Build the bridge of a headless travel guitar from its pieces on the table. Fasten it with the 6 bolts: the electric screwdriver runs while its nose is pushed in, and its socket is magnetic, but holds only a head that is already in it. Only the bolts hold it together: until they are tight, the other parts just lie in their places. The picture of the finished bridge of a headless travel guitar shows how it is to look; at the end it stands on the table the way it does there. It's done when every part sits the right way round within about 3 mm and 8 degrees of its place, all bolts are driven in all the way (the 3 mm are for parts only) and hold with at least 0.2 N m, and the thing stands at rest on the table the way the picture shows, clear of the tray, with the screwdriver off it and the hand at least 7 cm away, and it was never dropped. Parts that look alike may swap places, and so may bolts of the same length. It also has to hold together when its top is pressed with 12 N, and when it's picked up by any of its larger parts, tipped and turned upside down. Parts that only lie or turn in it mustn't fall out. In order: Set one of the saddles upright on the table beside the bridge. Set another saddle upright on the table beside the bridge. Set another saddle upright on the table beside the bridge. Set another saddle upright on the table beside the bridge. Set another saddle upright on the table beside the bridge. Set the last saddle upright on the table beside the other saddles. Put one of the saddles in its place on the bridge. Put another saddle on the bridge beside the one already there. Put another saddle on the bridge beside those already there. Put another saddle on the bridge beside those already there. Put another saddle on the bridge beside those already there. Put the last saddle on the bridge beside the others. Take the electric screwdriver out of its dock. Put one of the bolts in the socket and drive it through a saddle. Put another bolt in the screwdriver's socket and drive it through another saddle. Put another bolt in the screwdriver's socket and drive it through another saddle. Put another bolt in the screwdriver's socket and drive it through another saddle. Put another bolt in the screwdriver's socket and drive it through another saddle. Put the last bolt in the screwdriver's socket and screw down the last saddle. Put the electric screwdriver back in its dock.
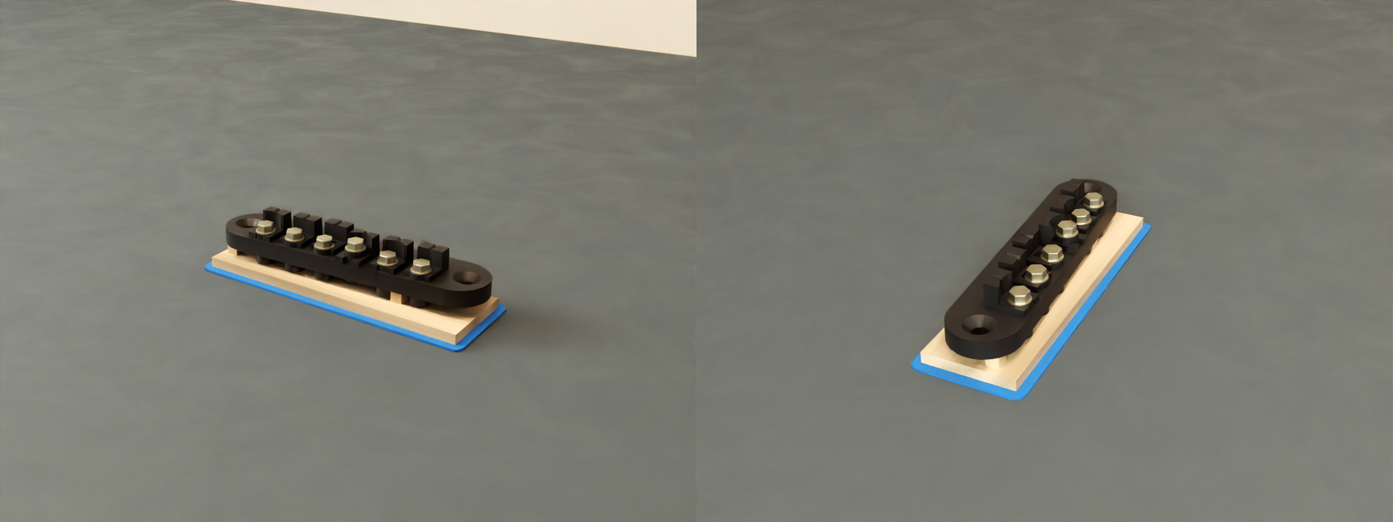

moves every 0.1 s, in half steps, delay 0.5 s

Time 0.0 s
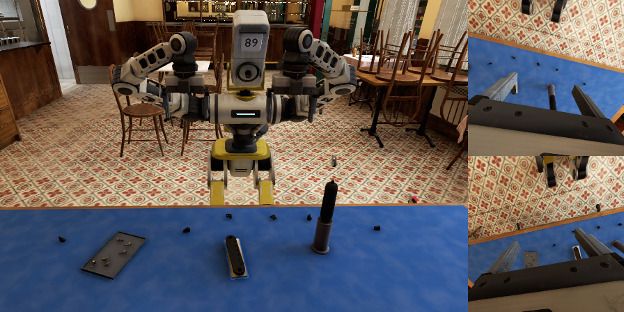C526 R460575470500600500600500504110e404553502 L537570450500600500600500504110e586548492

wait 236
R500498500 L500498500
R500490500 L500490500
R500480500e500480500 L500480500e500480500
R500470500e498466501 L500470500e504466498
R500462500e497456499 L500462500e504456498
R500454500e500452500 L500454500e502452499
R500446500e500444500 L500444500e500444500
R500438500e499438498 L500438500e502436499
R500432500e497430497 L500434500e503430497
R500430500e494424496 L498430501e508424494
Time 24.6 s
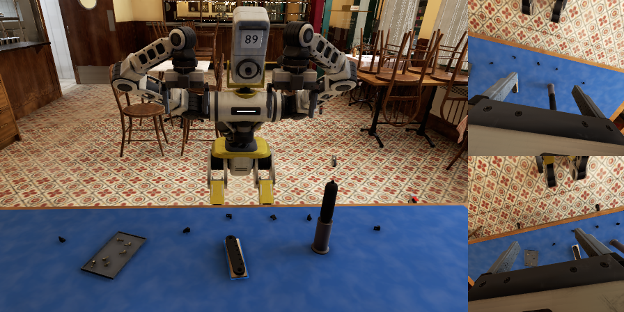C526 R460571470500600500600500504110e405549502 L537566450500600500600500504110e586544492

R500428500e490420493 L500426500e513418490
R500426500e486416489 L499426498e517414485
R500428500e482414484 L499428498e522412481
R500430500e478416477 L497430499e528410474
R500434500e473418470 L499432498e534412469
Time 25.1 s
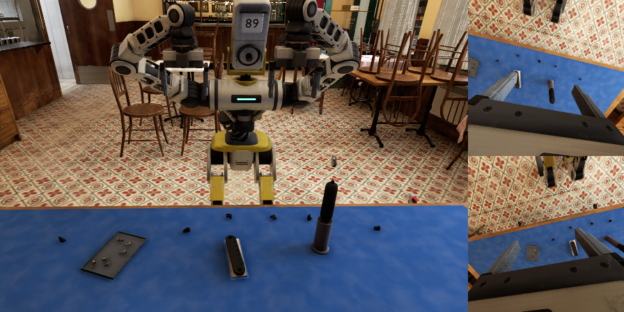C526 R460555470500600500600500504110e406535503 L538550450500600500600500504110e584529493

R501440502e471422465 L499438498e538414463
R498448501e466428460 L497446499e543420458
R498454501e466436459 L497454497e544426456
R500462500e465444457 L498462496e545434455
R500474500e466456459 L498472496e544446456
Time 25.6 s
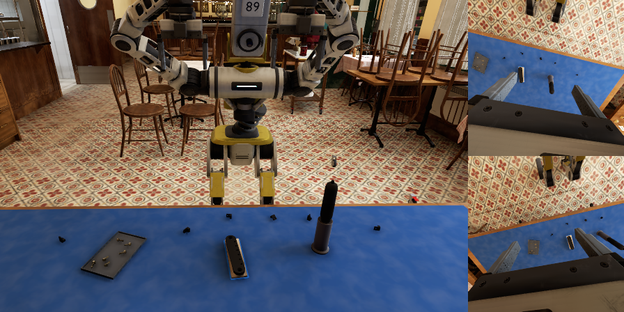C526 R460536470501600500600499504110e408516506 L538531450499600499600501504110e581511496

R499486498e467468462 L499484498e541458459
R497494499e472478467 Le537470465
Re478484475 L499498498e530480473
Re484488485 Le520486482
hold
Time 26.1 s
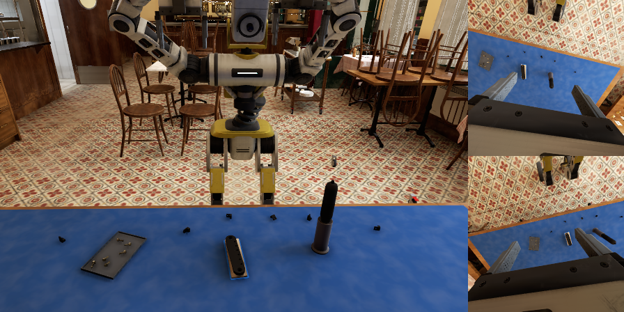C526 R460522470501600500600499504110e409503506 L538517450499600499600501504110e581498497

hold
hold
hold
hold
hold
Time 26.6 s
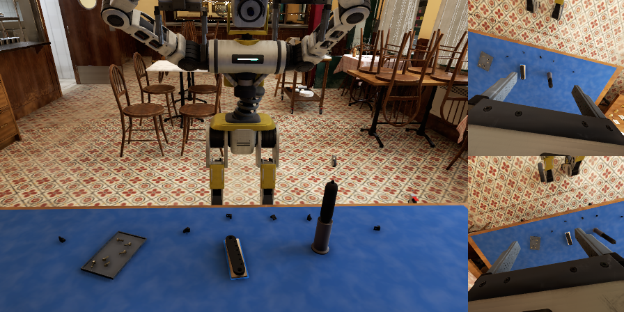C526 R460520470500600500600500504110e405499502 L538515450500600500600500504110e586493492

B504500500
B514500500
R501500497 B528500500
B541500500
B551500500
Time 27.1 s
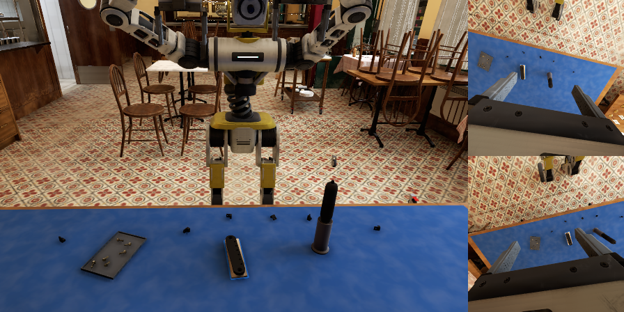C526 R460521470500600500600500504110e404499502 L538515450500600500600500504110e586493492

B558500500
B561500500
B560500500
B556500500
B548500500
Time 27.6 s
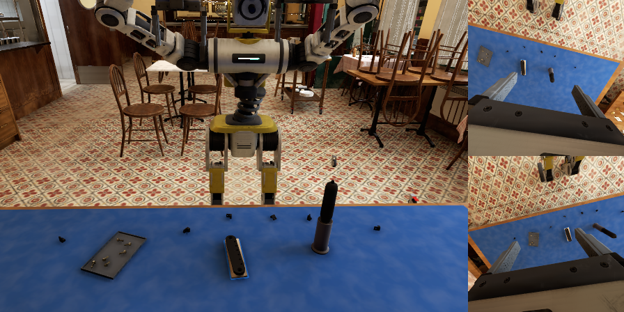C526 R461520457500600500600500504110e405499491 L538515436500600500600500504110e586493481

L499498503 B538500500
B525500500
B511500500
hold
hold
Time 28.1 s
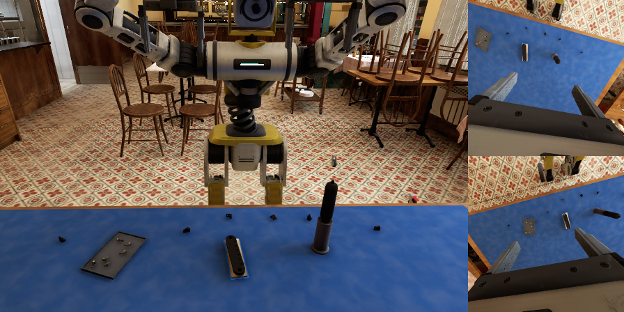C526 R462521424500600500600500504110e406499459 L539516404500600501600500504110e588493449

hold
hold
hold
hold
hold
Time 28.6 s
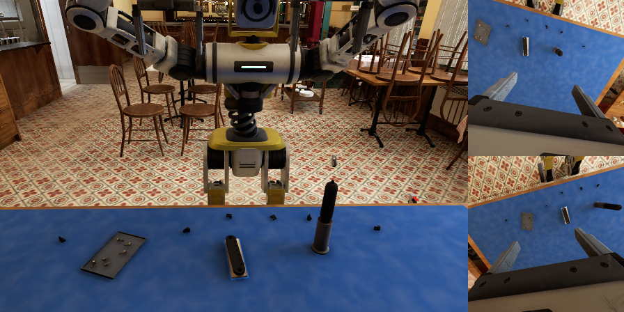C526 R462520416500600500600500504110e407499447 L540515395500600500600500504110e588493437

hold
hold
hold
hold
hold
hold
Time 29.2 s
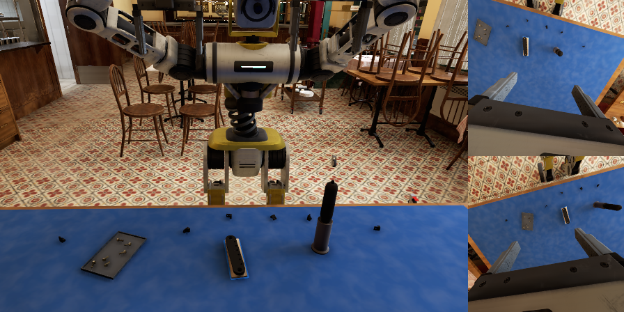C526 R462520416500600500600500504110e407499447 L540515395500600500600500504110e588493437

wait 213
L500500500500500500460
L500496500500500500460
L500490500500500500460
L500478500500500500460e491480513
L501470502500500500460e485468520
L503466501498500501485e484468523
L506466499497500499500e486470522
L522480496493500499500e510476526
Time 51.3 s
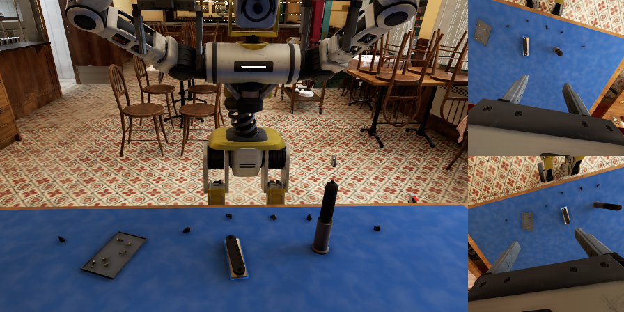C526 R462520416500600500600500504110e407499447 L540515395500600500600500504070e588493437

L543500493487500500500e541486532
L566524490480500500500
L577540486476500500500
L581556489475500498500e598528541
L580568492475500498500
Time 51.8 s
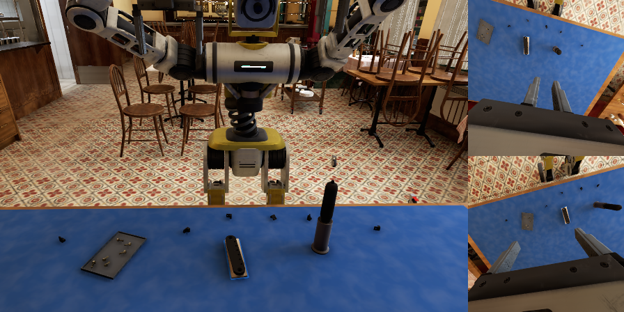C526 R462520416500600500600500504110e407499447 L541507395500600499600500504025e584486442

L574572499478500499500
L568576504480500500500
L560580506482500499500
L553584506486500498500
L548590509488496499500
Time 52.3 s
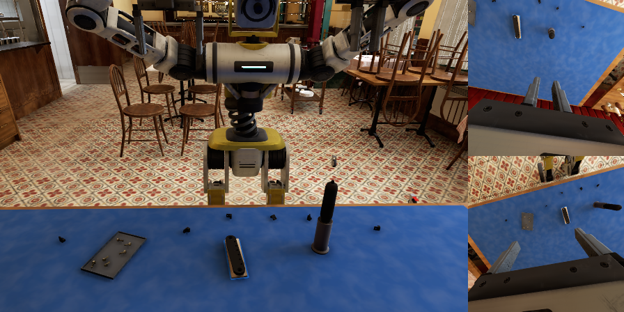C526 R463520416500600500600500504110e407499447 L560517393501598479600500504025e604488451

L542592514491490500500
L532592521496474500500
L522590525497458499500
L513586525498442501500
L507580525500430500500e487498473
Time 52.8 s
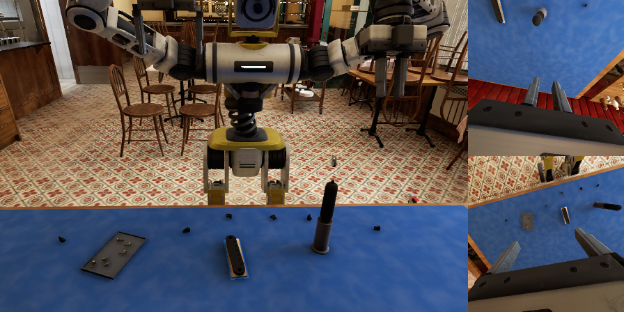C526 R462520416500600500600500504110e407499447 L577539394502593462600500505025e625503462

L503572525503424501500
L500568524503424503500
L496566524504422505500
L492564526503422505500e469500451
L491562528503420505500
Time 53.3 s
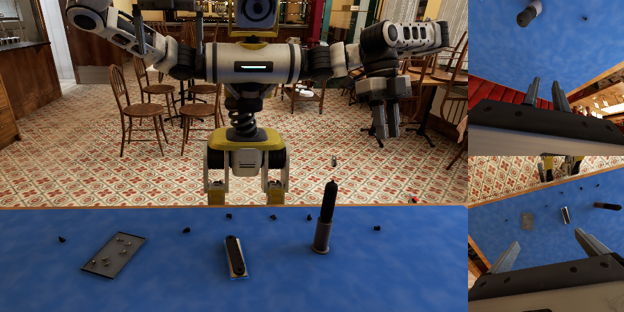C526 R462520416500600500600500504110e407499447 L583563400516591462591500540025e631513466

L489560529502420508500
L487558528502420508500
L485556529500420509500
L482556528498420510500e493524485
L481556526496420511500
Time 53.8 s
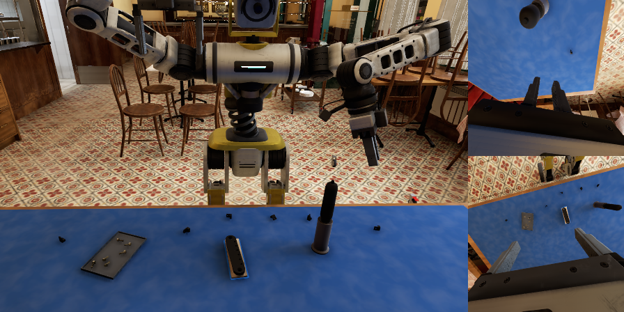C526 R463520416500600500600500504110e407499447 L582581406534593484542500591025e624513453

L479554527496418511500
L478552528493416510500
L476552529491418509500e511524504
L476554529490418507500
L475556527489416505500
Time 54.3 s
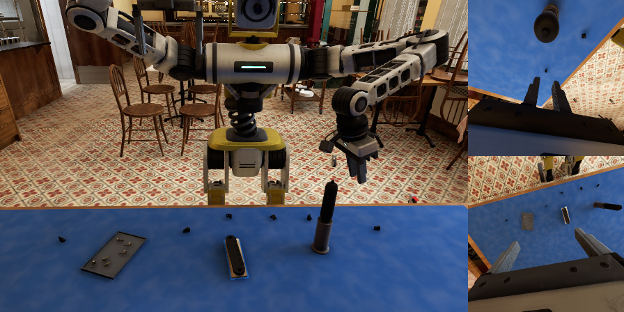C526 R462521416500600500600500504110e407499447 L578597414529595509468501595025e620519445

L473556528489414505500
L472554526488414503500
L472552526487416501500e504526505
L472552526487418500500
L474550525488418497500e499542498
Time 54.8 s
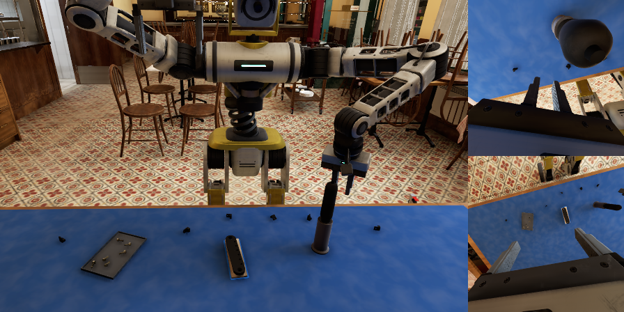C526 R462520416500600500600500504110e407498447 L572612422510598518411501545025e622526445

Re496492500 L473550523489422494500
L474550521489428494500e485546487
L477546517491444495500
L484542514495460498500
L492528506497476499500
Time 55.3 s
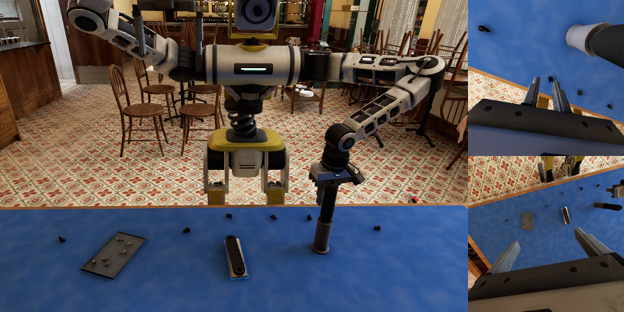C526 R462520416500600500600500504110e407500447 L565627429498600508405501469025e624535447

L497516503
L500508500
hold
L500500500
hold
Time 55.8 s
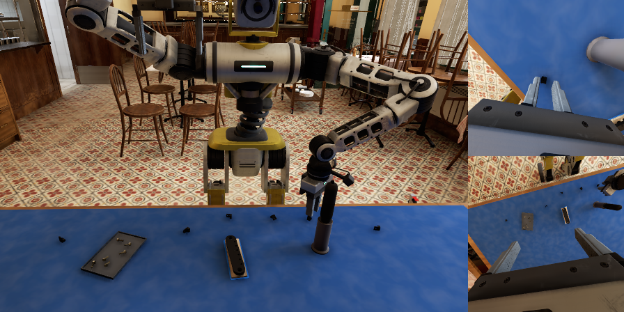C526 R462521416500600500600500504110e407499447 L559639433500600500434500425025e620547444

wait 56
L501504502500502500500
L502508504500506500500
L502510504
L502510504500504500500
L501510502
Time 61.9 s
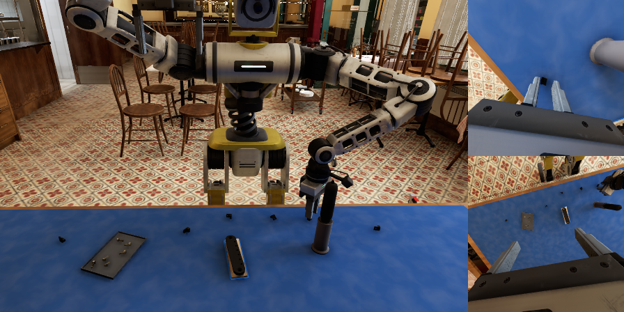C526 R462520416500600500600500504110e407499447 L559641434500600500435500424025e620549444

L500512500
L500512500
L501510502
L501510502
L498510501
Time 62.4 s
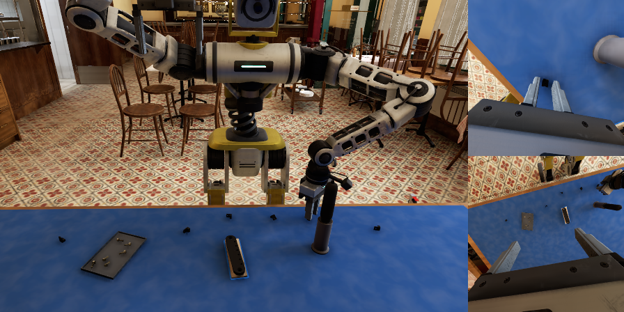C526 R462520416500600500600500504110e407499447 L559643434500600500432500426025e620550444

L498510501
L500510500
hold
L500500500
hold
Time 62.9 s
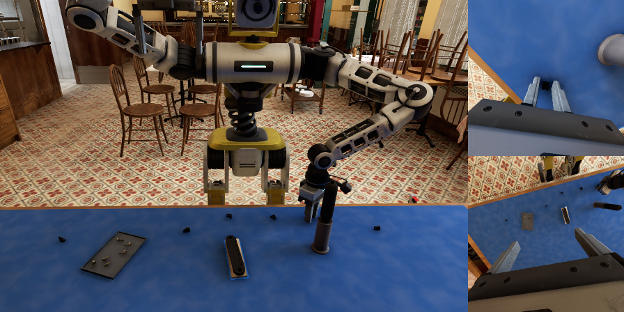C526 R462520416500600500600500504110e407499447 L559646435500600500432500426025e619551444

hold
hold
hold
hold
L500500500500500500494
